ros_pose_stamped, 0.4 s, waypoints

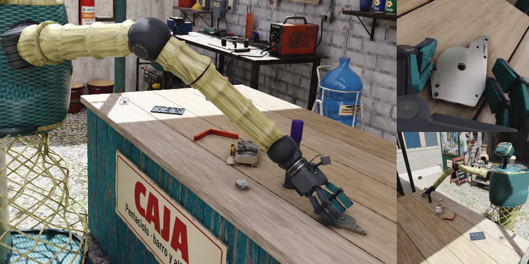R 961 -758 29, 59 -56 -59, -68 -73 0, 77. Base. Camera 343 -1969 643, 17 94 -30, 99 -16 6
pose: {position: {x: 0.9612, y: -0.7575, z: 0.0289}, orientation: {x: 0.828, y: -0.327, z: 0.422, w: 0.169}}
gripper: {position: 0.0770}
base: {forward: 0.0000, left: 0.0000, turn_left: 0.000}

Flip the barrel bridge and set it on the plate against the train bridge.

pose: {position: {x: 0.9607, y: -0.7565, z: 0.0416}, orientation: {x: 0.829, y: -0.327, z: 0.423, w: 0.165}}
gripper: {position: 0.0672}
base: {forward: 0.0000, left: 0.0000, turn_left: 0.001}
